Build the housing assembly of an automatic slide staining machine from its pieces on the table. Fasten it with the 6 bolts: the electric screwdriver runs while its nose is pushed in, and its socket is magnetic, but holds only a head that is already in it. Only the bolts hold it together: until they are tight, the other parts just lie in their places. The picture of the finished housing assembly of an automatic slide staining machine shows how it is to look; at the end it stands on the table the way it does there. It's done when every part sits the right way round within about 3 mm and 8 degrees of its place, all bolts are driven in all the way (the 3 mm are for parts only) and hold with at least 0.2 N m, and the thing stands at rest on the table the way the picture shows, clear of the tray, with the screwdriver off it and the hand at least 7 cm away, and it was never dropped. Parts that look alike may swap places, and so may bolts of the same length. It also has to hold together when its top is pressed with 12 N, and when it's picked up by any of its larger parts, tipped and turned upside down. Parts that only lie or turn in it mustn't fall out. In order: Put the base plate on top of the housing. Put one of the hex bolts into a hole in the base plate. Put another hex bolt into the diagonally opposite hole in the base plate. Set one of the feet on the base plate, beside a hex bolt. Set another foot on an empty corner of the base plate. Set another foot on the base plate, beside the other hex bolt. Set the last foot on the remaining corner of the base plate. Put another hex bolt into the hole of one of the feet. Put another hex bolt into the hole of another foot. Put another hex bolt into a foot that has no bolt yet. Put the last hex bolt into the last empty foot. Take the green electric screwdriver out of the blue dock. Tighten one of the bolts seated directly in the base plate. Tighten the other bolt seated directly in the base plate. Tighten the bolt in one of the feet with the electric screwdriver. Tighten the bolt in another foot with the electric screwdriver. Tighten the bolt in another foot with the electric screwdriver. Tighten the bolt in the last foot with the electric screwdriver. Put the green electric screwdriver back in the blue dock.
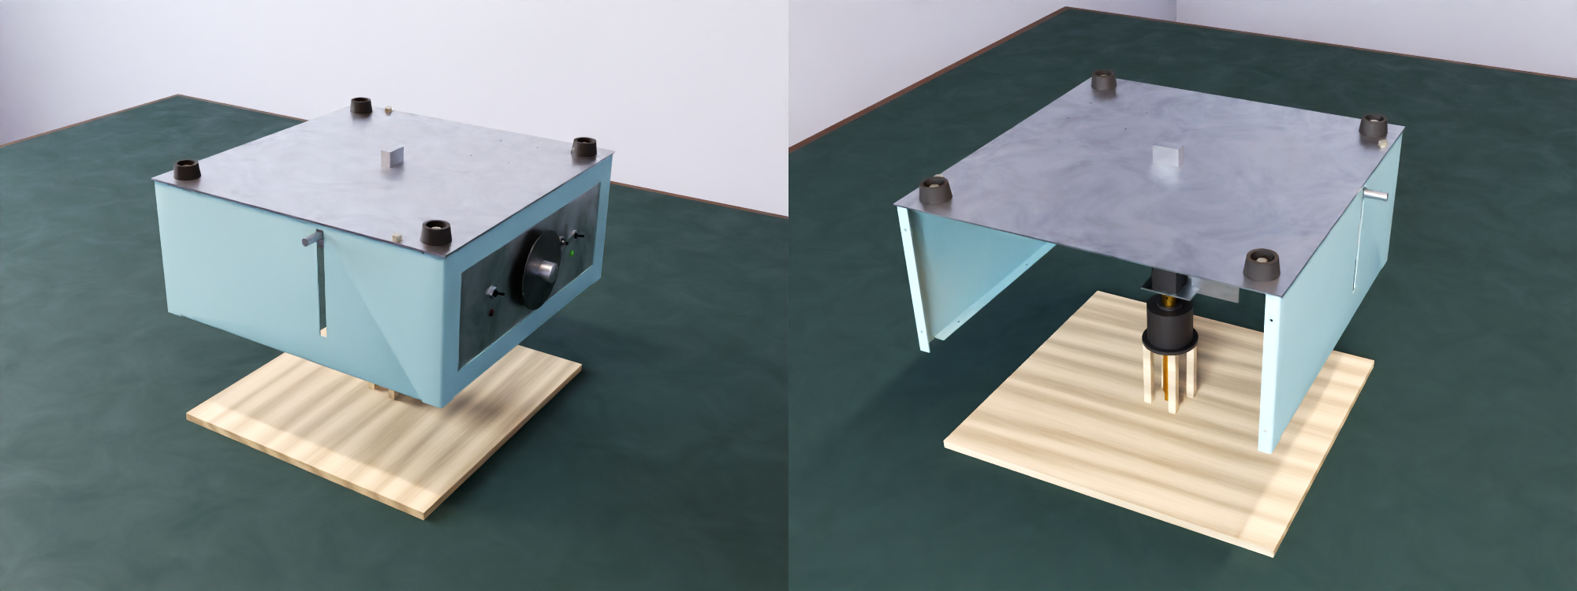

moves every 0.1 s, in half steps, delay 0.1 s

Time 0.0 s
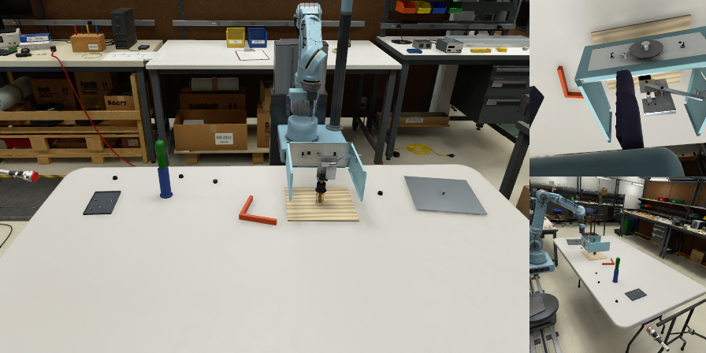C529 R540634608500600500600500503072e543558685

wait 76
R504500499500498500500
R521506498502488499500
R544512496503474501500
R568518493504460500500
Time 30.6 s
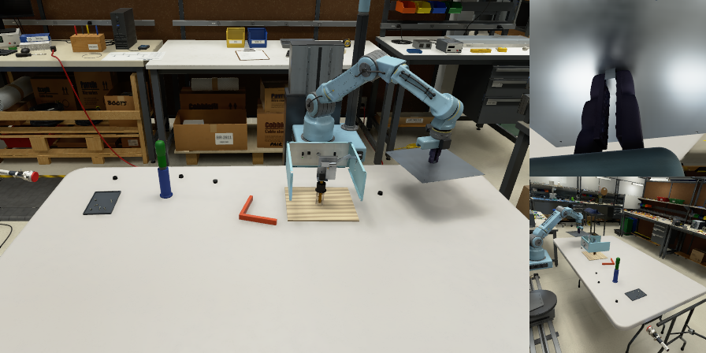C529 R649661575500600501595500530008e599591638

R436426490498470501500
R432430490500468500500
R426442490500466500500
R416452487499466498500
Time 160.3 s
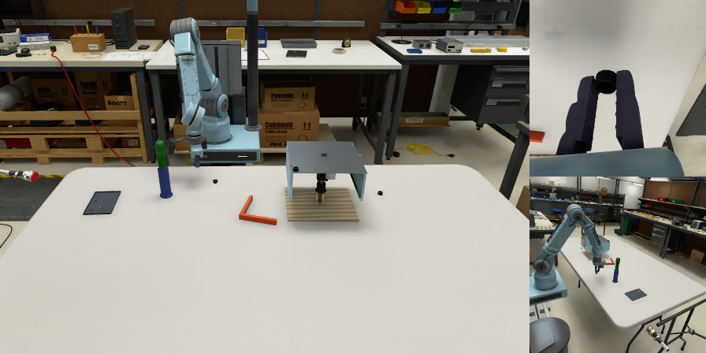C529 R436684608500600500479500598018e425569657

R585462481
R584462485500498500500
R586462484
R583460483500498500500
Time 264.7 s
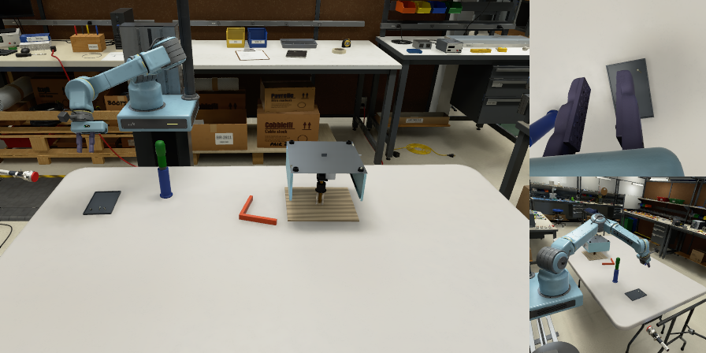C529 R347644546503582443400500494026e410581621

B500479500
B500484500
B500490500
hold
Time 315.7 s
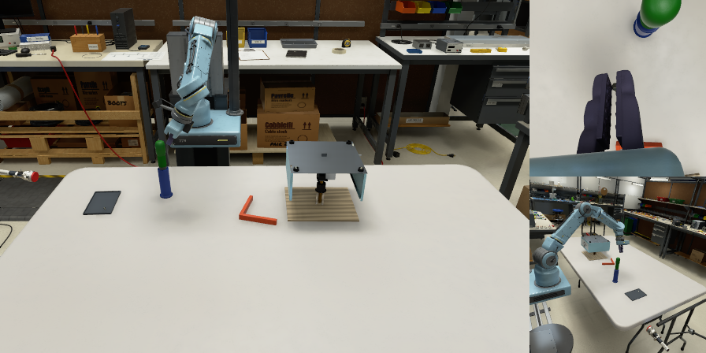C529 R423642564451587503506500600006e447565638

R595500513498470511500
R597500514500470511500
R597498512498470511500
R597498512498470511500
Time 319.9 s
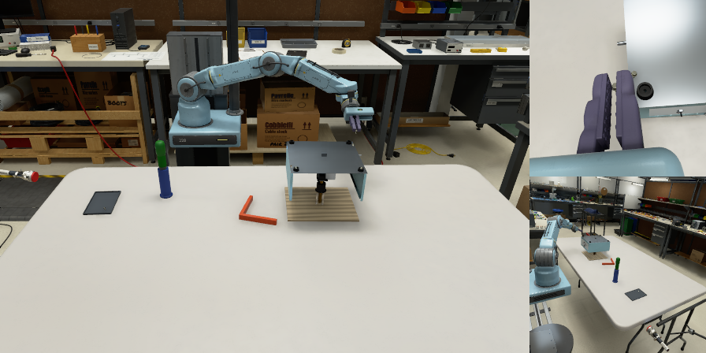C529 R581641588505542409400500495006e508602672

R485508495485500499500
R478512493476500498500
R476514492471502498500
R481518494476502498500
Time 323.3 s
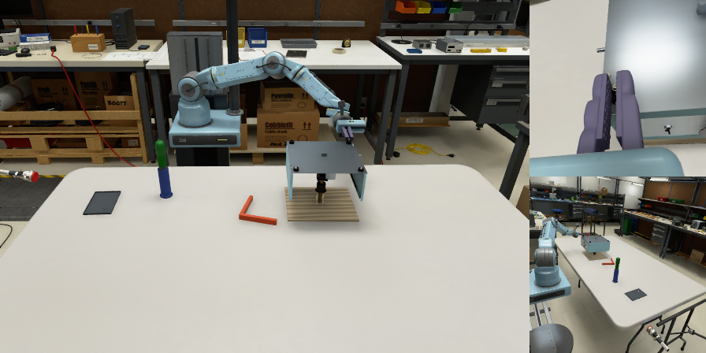C529 R575648587505519402400500495006e512606680

R500498500
hold
R498498501499500498500
hold
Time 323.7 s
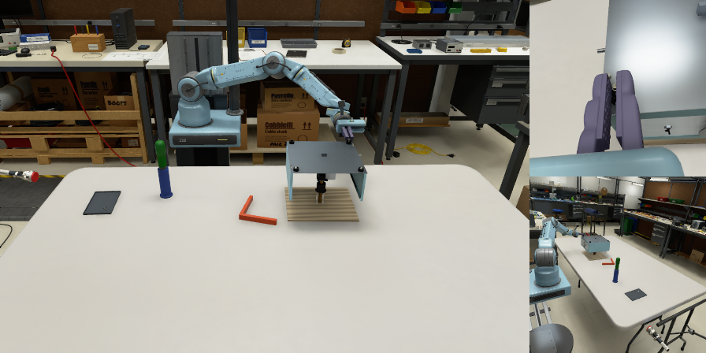C529 R574648587505519402400500495006e511605680

R500502500
hold
R500504500
R500504500
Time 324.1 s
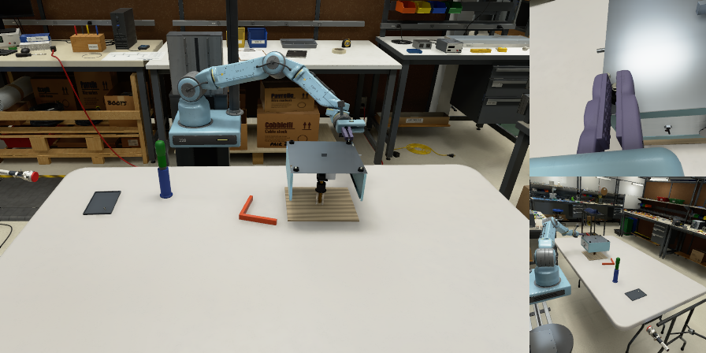C529 R574648587505519402400500495006e512606680

hold
R500498500
hold
R500498500
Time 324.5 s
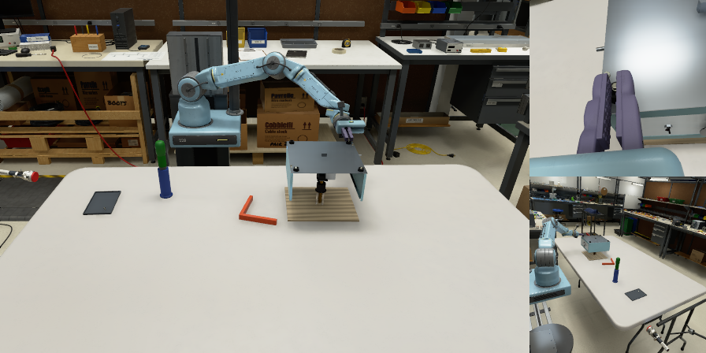C529 R574648587505519402400500495006e512606680

hold
hold
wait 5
R500498500
R501496502
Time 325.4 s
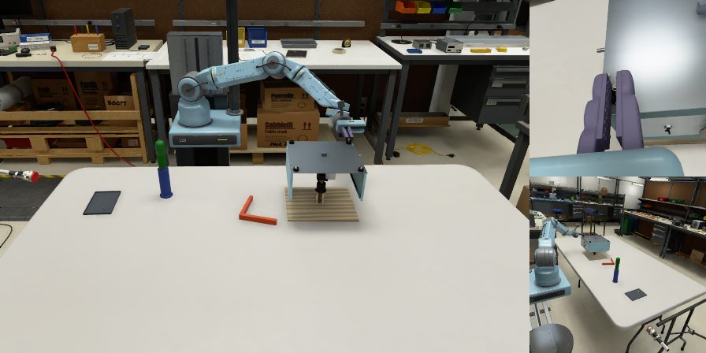C529 R574648587505519402400500495006e512606680

hold
R500500500
R499502498
R499504498
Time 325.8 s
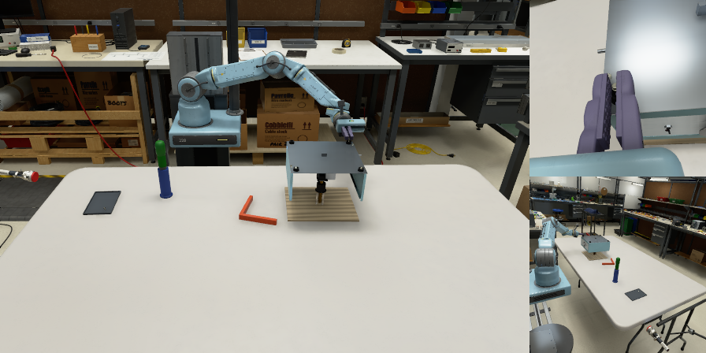C529 R574648587505519402400500495006e511605680

hold
R500502500
R500502500
hold
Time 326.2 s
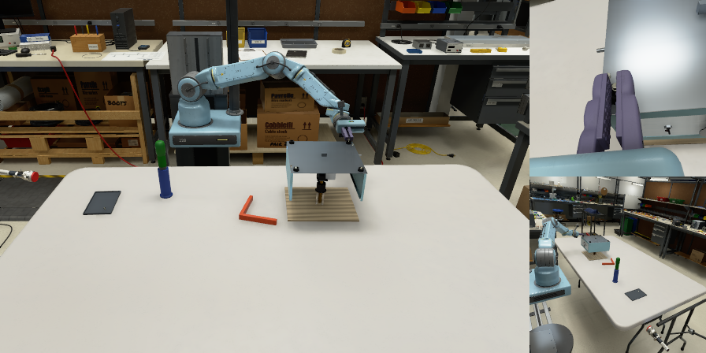C529 R574649587505519402400500495006e512606680

R500502500
R500502500
hold
hold
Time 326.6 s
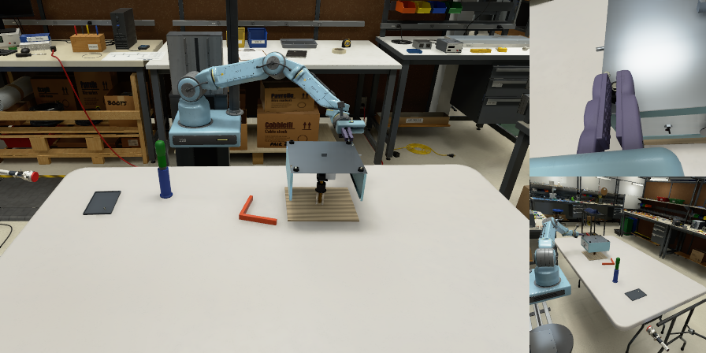C529 R574649587505519402400500495006e512606680

hold
hold
hold
hold
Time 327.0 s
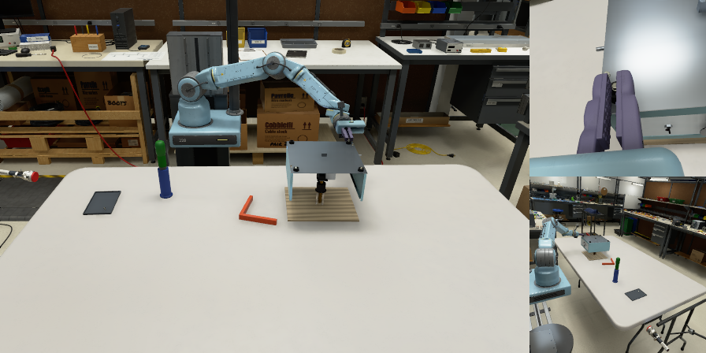C529 R574649587505519402400500495006e512606680

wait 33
R500500500498500501515
R500500500498500501506
hold
hold
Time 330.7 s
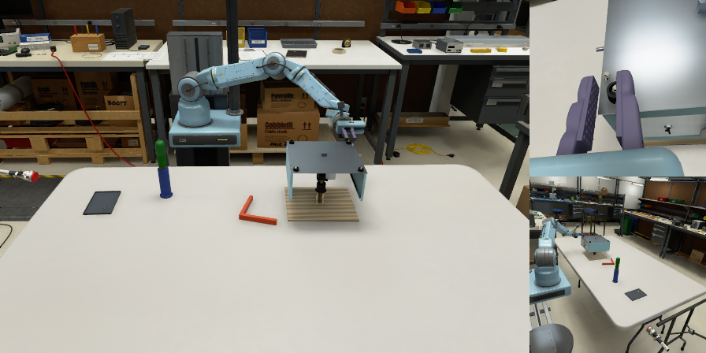C529 R574649587505518402400500495011e512606681

R498494501
R497484503
R490470508503500501500
R476458509504506500500
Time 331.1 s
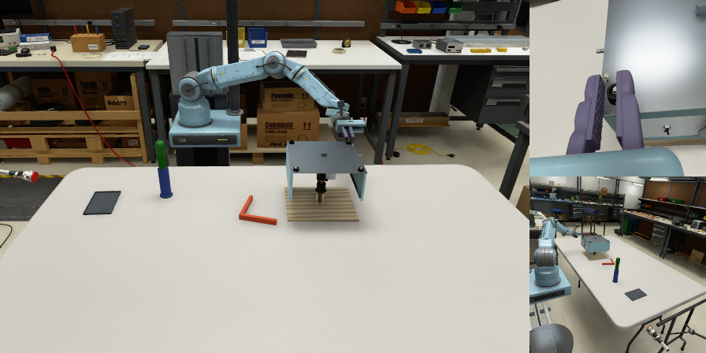C529 R574647587505518402400500495012e511603682

R453458505506512500504
R425476494511520500500
R406492484515526499500
R400500480515528499500
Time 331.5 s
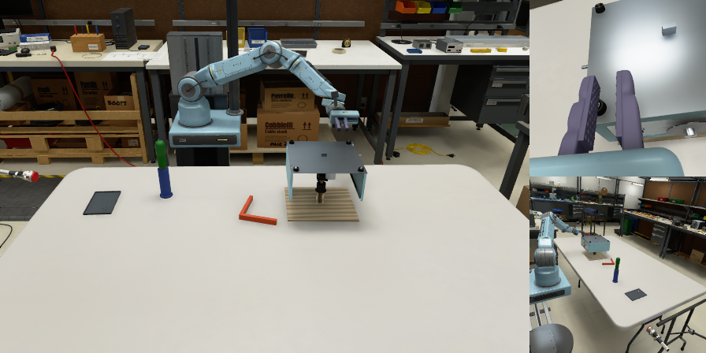C529 R561640587494524403400500506016e506591682

R401502482515528499500
R399502483516530496500
R397500483516530496500
R397500483516528496503
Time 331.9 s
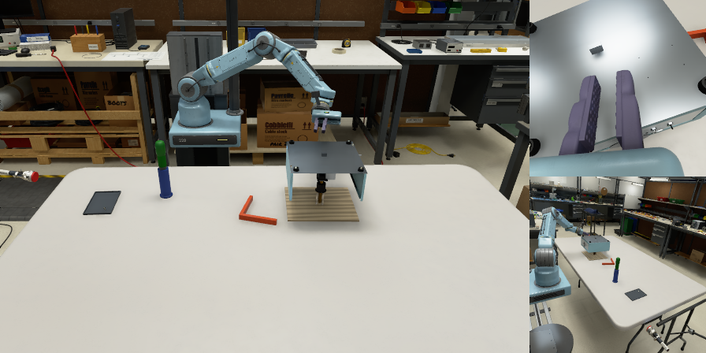C529 R539640583475535410404500527016e500582678

R397502482515528494503
R397502483512530493497
R401502486512528493500
R400500485514528492500
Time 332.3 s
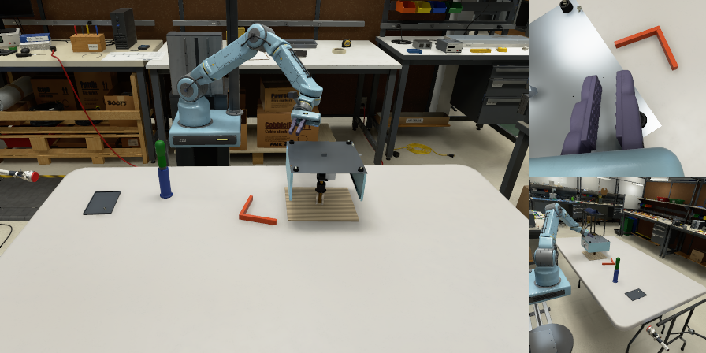C529 R517640580458545421412500547016e492575673

R395500482514528492500
R400502485512528491500
R396502484512528491500
R397502483511528489505
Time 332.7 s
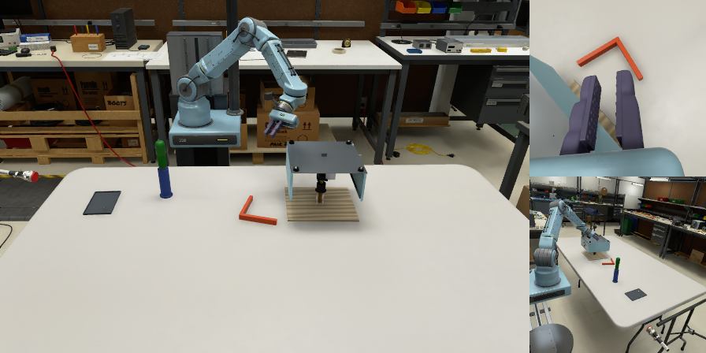C529 R494641576446555436424500564016e483568666

R399502483511528489500
R400502485511528489497
R399502483508528488500
R397500483508528488500
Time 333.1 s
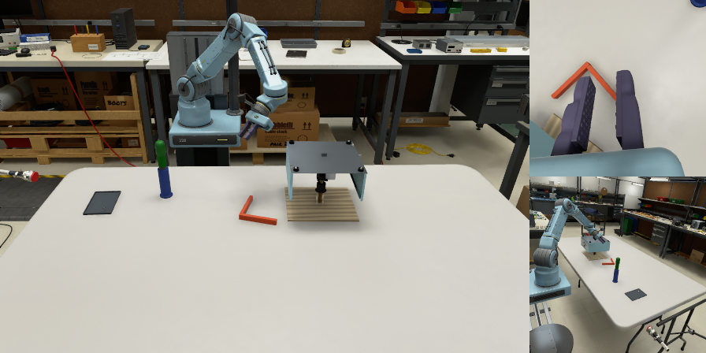C529 R471641572440565454439500579017e472564658

R403500486508526488500
R403498486508528486500
R404496485508528486500
R403498486506528487500
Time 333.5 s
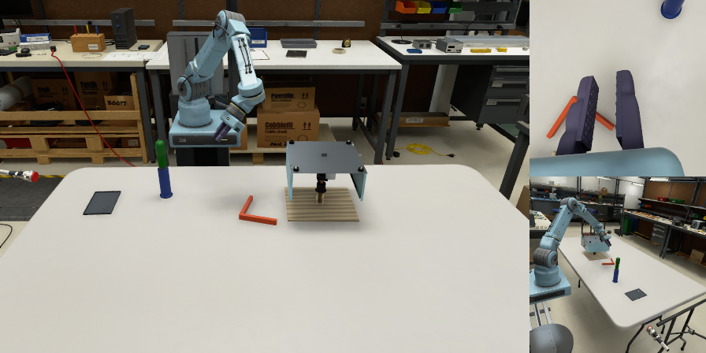C529 R450641569438573471457500590018e461562651

R402500484505528485505
R401500482505528485500
R399500483503528486496
R404502485501526487500
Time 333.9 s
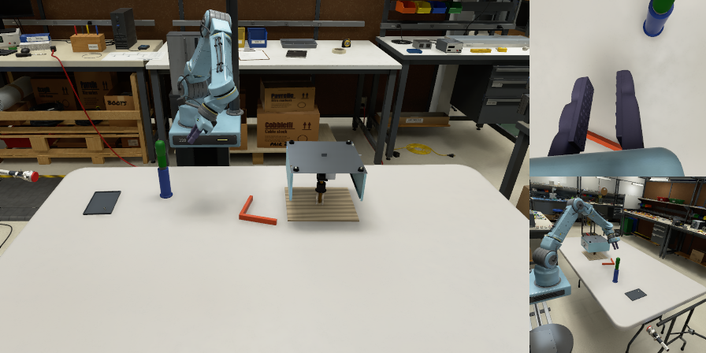C529 R428641565442580487477500597023e449561643

R404500485501526487500
R404502483501526485500
R404504483501526485500e446516465
R404504483501528485500
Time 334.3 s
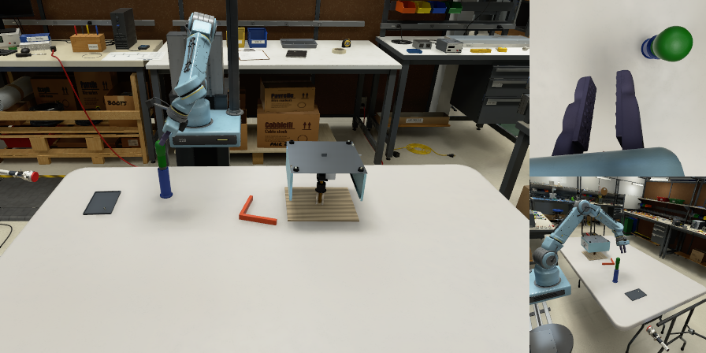C529 R406641562450586498497500600020e436564636

R404502483499528485500
R398500485499528485505
R401502486497526486500
R403506486497528486500
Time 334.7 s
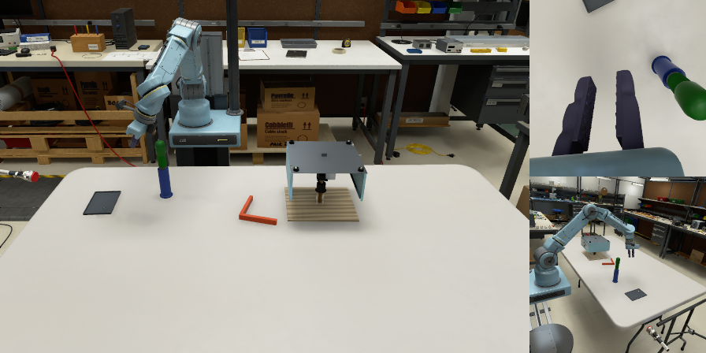C529 R385642559460591508518500598026e422569629

R405512487496530484500
R413530486494532483500
R425550488492534484500
R443574490492536484500
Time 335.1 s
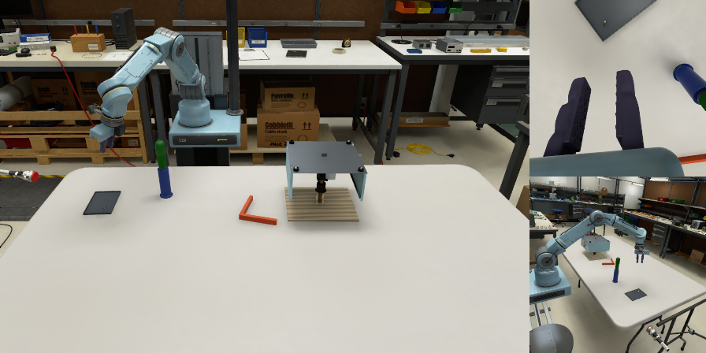C529 R364647556474596512541500591025e406578622

R463588493490534485500
R480596497488532485500
R494602500489530487500e478538483
R501602502489528489500
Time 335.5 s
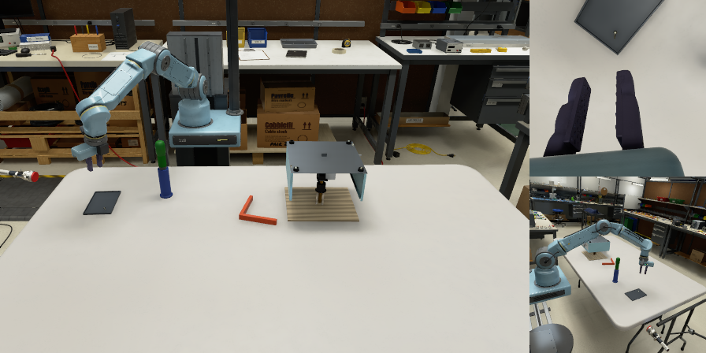C529 R357666555488599509563500578025e397588617

R504598500490526491500
R502594499490526491500
R504582499490522491500
R503560503492518495500
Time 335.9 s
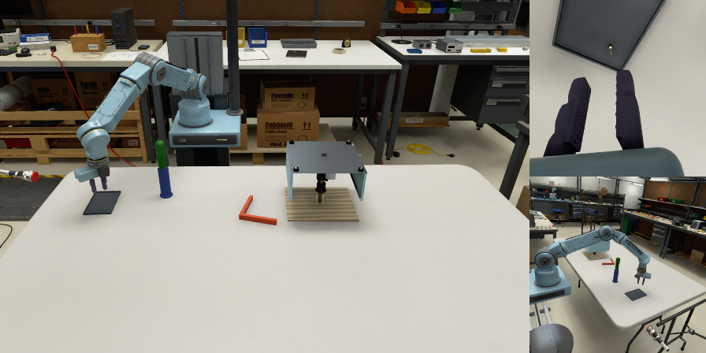C529 R358688554497600504577500564025e393597614

R503538503495512498500
R503518501
R500506500
hold
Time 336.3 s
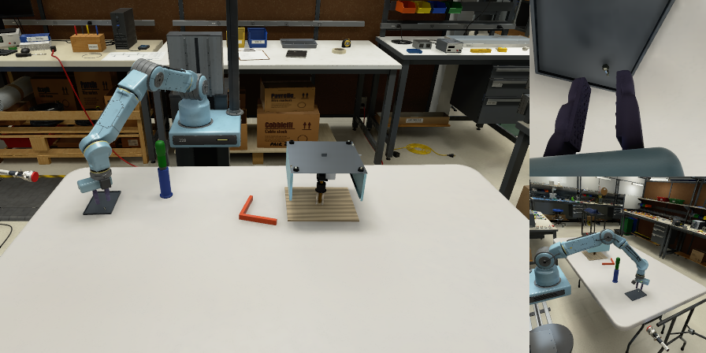C529 R358695555499600501582500558025e393599613

hold
hold
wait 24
R500502500499500498493
R497506499499502498500
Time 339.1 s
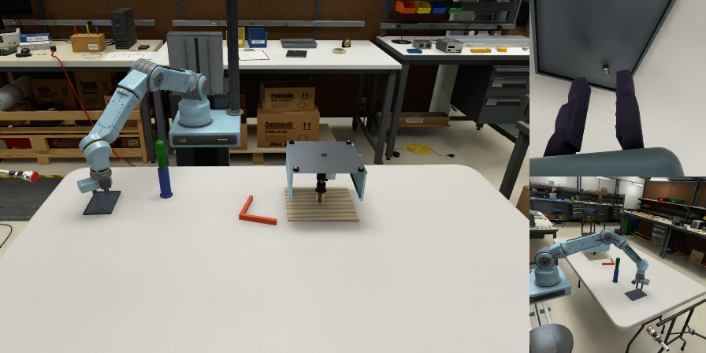C529 R358695555500600500581500558020e392599613

R493508498500504500500
R493510498500506500493
R495510498
R495510498500504500500
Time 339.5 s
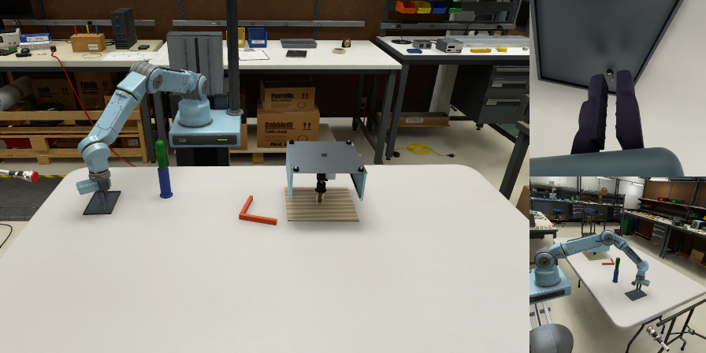C529 R357697554500600500583500555011e391601613

R497510497
R497510499500502500500
R498510501
R500510500
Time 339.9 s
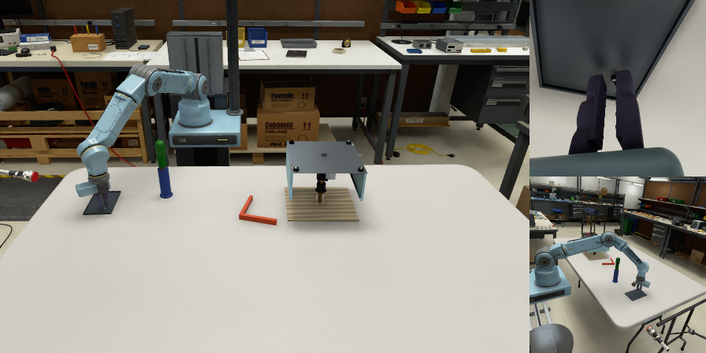C529 R356699554500600500584500554011e391603612

R499508498
R500506500
R500506500
R500506500
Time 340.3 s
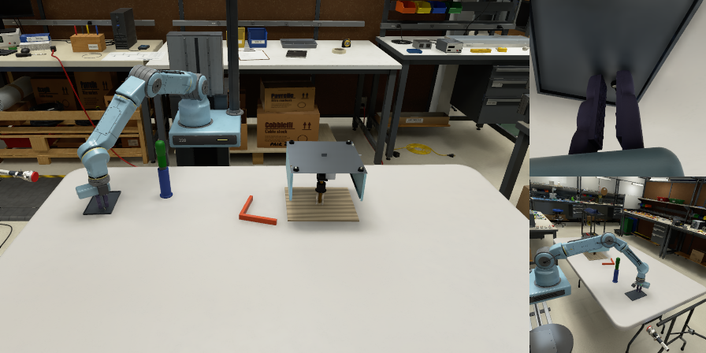C529 R356701554500600500584500554011e390604612

R500508500
R500506500
R500506500
R500500500
hold
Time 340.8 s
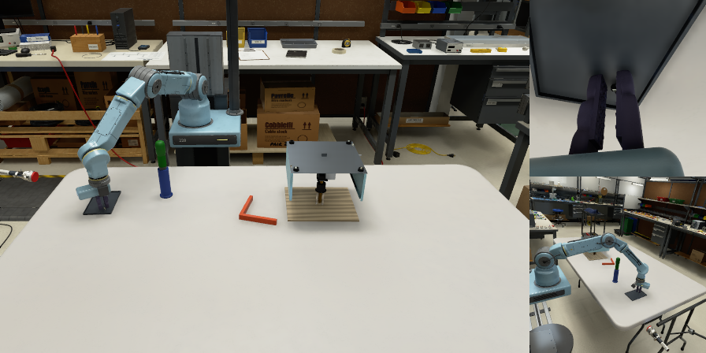C529 R356702554500600500584500554011e390604612

hold
hold
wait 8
R500500500500500500489
hold
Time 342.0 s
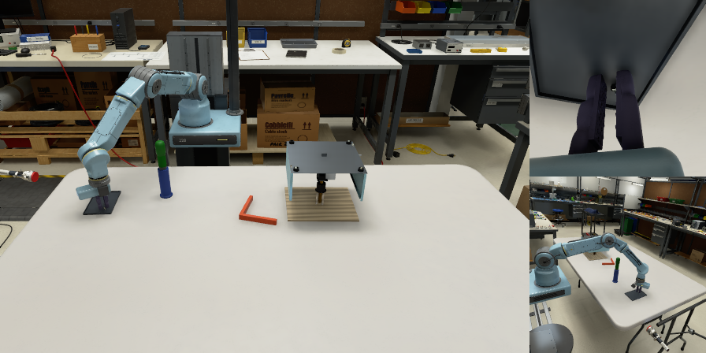C529 R356702554500600500584500554007e390604612

hold
hold
hold
hold
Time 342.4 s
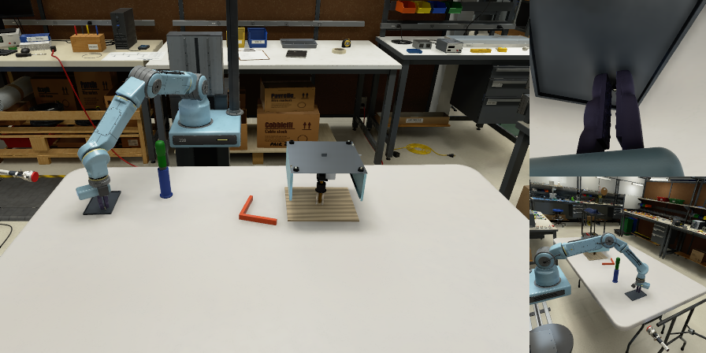C529 R356702554500600500584500554006e390604612

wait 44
R500494500
R499484498
R501478497
R502482499
R508478503501496502500
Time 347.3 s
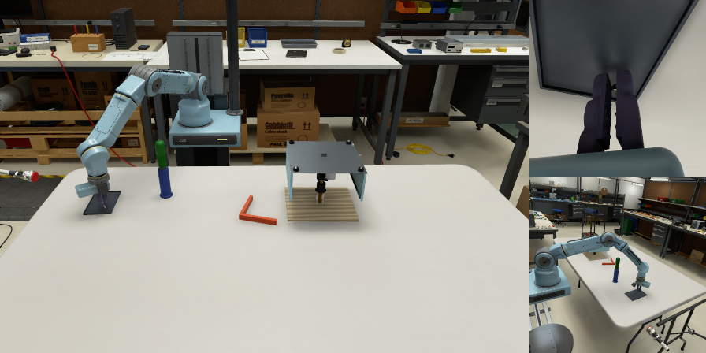C529 R356698554500600500584500554006e391602613

R515468505503490503500
R531450508506480504500
R545438511509472507500
R556428513512466510500
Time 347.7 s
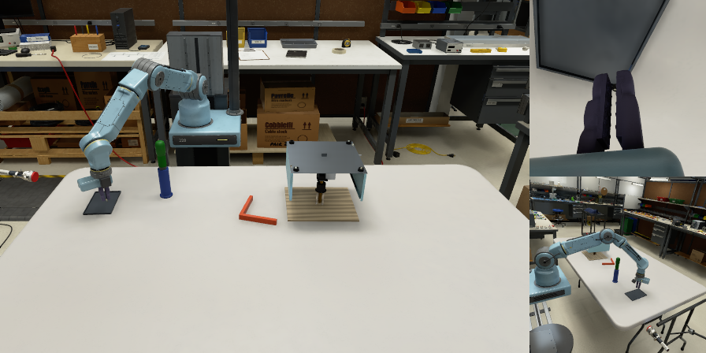C529 R361690555497600503578500563006e397593615

R558426512513462512500
R558426512511462513500
R560424511509462514500
R562422511509462514500
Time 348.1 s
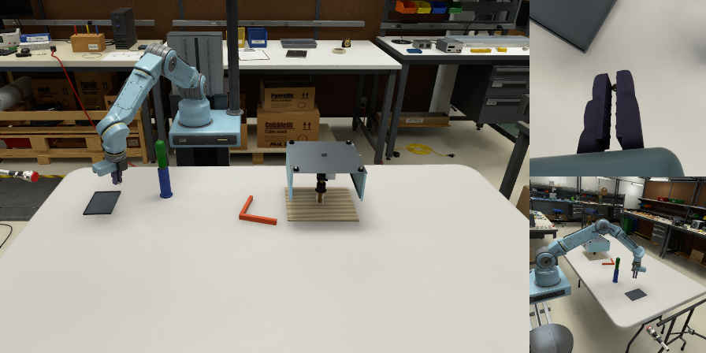C529 R374673558486599509557501582006e410581619

R559422510509462514500
R559424508508462514500
R559426508506462515500
R564426510504462516500e557456543
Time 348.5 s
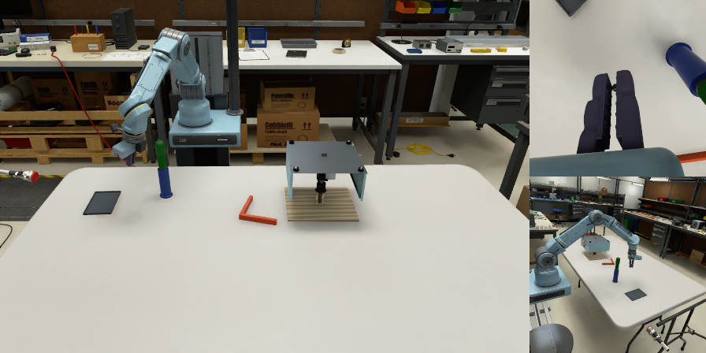C529 R387656560473596508531500595006e421570627

R565428514504462516500
R571432513504460516500
R575442512502462516500
R583454511500460517500
